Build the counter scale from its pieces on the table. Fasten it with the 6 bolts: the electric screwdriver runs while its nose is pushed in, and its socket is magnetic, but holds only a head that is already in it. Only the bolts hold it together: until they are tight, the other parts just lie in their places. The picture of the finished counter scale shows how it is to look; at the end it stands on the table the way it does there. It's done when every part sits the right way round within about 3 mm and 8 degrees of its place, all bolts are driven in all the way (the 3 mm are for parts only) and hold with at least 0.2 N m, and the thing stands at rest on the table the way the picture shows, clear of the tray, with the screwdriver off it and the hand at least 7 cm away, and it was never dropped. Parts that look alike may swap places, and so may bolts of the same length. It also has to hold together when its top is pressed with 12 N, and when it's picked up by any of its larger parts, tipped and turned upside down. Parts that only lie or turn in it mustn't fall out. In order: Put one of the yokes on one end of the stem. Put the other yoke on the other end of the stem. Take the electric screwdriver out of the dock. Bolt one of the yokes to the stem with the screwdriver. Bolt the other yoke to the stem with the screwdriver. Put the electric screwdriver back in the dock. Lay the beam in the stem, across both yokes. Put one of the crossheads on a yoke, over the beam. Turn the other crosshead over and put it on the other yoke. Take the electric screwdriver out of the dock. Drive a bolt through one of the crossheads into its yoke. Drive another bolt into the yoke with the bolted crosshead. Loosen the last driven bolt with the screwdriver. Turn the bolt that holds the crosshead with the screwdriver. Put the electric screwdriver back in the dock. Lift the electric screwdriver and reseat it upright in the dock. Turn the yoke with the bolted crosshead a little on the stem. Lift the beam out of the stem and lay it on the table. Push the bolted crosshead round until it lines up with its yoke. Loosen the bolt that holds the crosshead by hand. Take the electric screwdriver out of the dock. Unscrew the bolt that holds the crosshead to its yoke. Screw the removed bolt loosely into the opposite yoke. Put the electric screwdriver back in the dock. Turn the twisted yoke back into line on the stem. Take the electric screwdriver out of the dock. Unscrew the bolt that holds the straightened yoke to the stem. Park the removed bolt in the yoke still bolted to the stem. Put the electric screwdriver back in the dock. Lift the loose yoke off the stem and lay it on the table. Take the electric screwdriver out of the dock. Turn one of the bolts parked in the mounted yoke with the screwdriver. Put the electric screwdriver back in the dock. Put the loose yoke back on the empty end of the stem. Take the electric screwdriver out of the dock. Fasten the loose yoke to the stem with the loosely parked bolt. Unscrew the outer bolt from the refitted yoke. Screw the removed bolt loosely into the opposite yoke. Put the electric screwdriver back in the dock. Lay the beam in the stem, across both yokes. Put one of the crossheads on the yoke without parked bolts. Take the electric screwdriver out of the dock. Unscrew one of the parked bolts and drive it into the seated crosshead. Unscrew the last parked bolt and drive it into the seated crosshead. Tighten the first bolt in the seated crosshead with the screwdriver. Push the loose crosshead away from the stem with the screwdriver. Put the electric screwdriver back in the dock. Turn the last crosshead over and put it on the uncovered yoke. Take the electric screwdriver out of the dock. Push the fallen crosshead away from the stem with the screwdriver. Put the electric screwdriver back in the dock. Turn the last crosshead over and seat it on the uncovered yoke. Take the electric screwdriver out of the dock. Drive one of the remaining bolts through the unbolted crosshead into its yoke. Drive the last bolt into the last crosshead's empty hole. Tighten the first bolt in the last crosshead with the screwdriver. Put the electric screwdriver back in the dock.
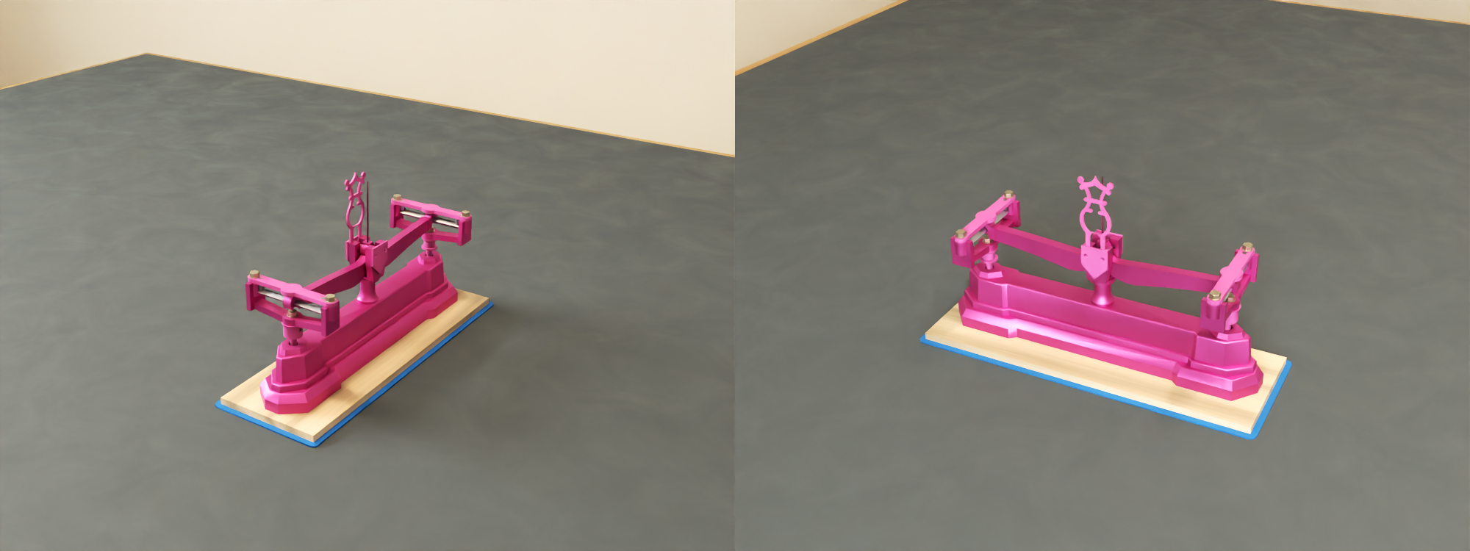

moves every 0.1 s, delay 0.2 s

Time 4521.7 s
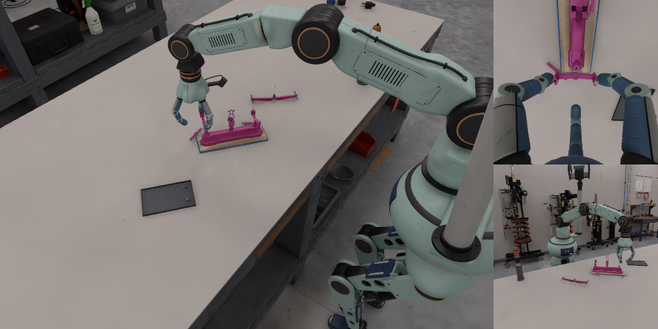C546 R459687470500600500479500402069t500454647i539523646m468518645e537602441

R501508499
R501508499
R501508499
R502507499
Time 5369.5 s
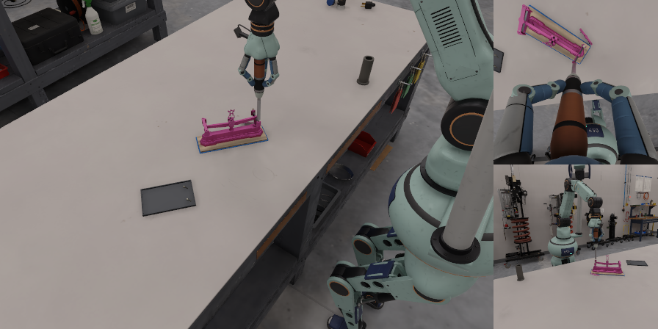C546 R507656477500600501590499544023t500475644i515507642m485507642e573554436

R499499502500456500500t499529484
R499498501500457500500t499528484
R498498501500456500500t499528485
R498499501500455500500t499528484
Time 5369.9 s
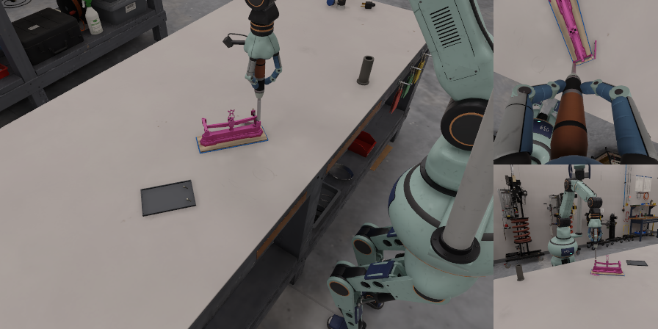C546 R507656477500600501542500591023t500475644i515507642m485507643e573554436

R498500500500456500500t499529484
R498500499500456500500t499529484
R498499499500456500500t499528484
R498499499500455500500t499528484
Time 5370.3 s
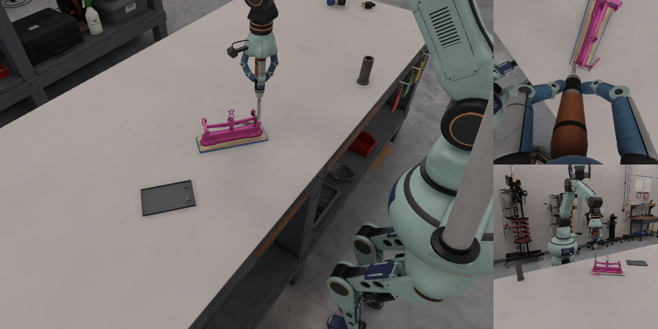C546 R506656478499600500476500597023t500475644i515507642m485507643e573554436

R498499499500456500500t499528484
R499499499500456500500t499529484
R499499498500456500500t499529484
R499499498500456500500t499528484
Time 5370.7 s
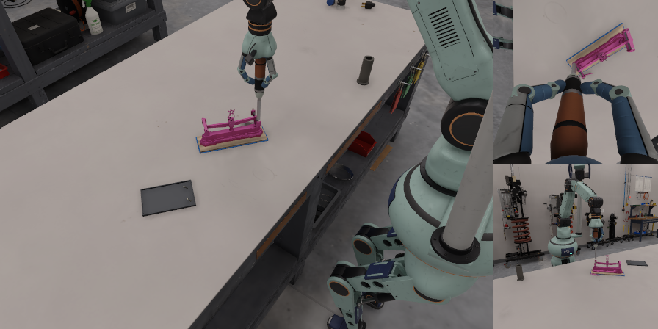C546 R505656477499600500420500561023t500475644i515507642m485507643e572555436

R499499498500456500500t499528484
R500499498500455500500t499528484
R501500498500456500500t499529484
R501500498500456499500t499529484
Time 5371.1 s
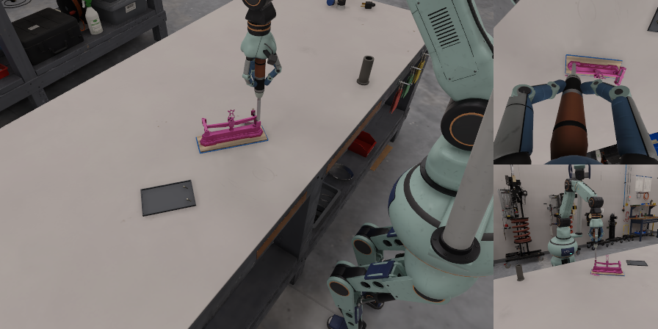C546 R505656476499600499400499497023t500475644i515507642m485507643e572555436

R501499498501456499500t499528484
R501499498501456500500t499528484
R501499498500455500500t499528484
R501499498500455500500t499529484
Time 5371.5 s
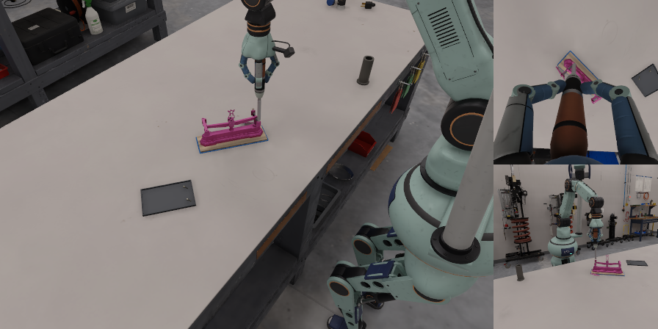C546 R505656476500600499424500435023t500475644i515507642m485507643e572554436

R501499499500456500500t499529484
R502498499500456500500t499528484
R502499499500460500500t499528484
R502499500500469500500t499529484
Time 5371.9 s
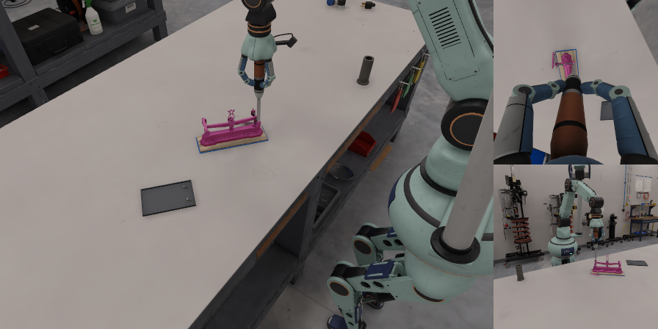C546 R506656475501600499482499402023t500475644i515507642m485507643e572554436

R502499500500480500500t499529484
R501499500501491500500t499528484
Rt499528484
R500499500500500500500t499528484
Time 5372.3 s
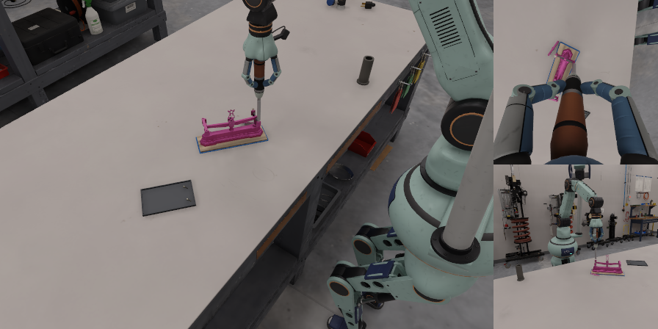C546 R506656475501600499523499403023t500475644i515507642m485507643e573554435

Rt499529484
Rt499529484
Rt499528484
Rt499528484
Rt499528484
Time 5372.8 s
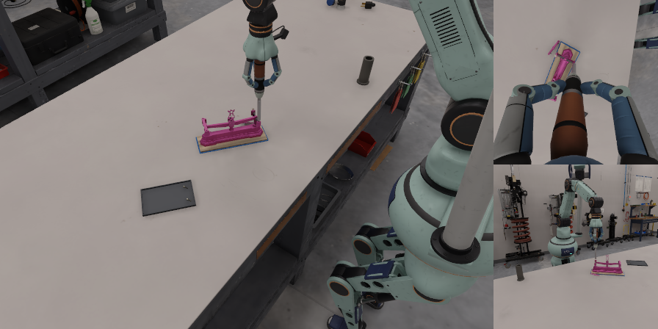C546 R506656475501600500523499403023t500475644i515507642m485507643e573554435

Rt499529484
Rt499529484
Rt499528484m521479481
Rt499528484
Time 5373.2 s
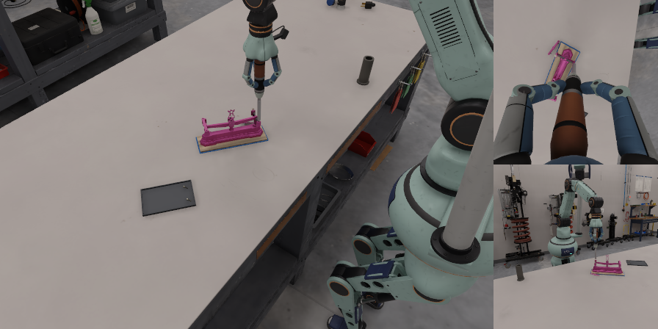C546 R506656475501600500523499403023t500475644i515507642m485507643e573554435

Rt499528484
Rt499528484
Rt499528484
Rt499528484
Rt499528484i483486487
Rt499528484
Rt499528484
Rt499528484
Rt499528484
Rt499528484
Rt499528484
Rt499528484
Rt499528484
Rt499528484
R500497500t499528484
R500495500t499528484
R500493500t499528484
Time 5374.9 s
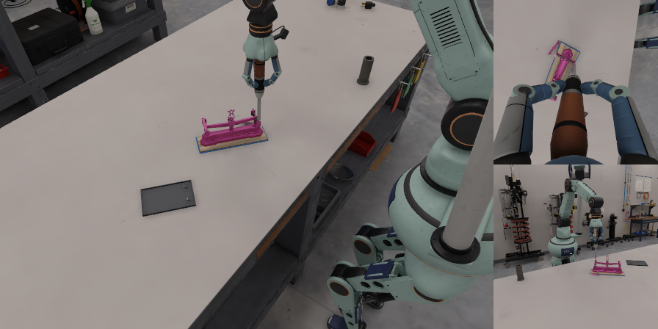C546 R506656475501600500523499403023t500475644i515507642m485507643e573554435

R500491500t499528484
R499489499t499528484
R499488499t499528484
R500489499t499528484
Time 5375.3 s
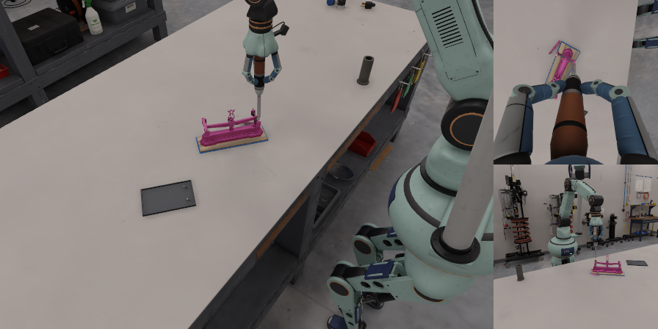C546 R506652475501600500523500403023t500475644i515507642m485507643e574553435

R500491500t499528484
R500494500t499528484
Rt499528484
Rt499528484
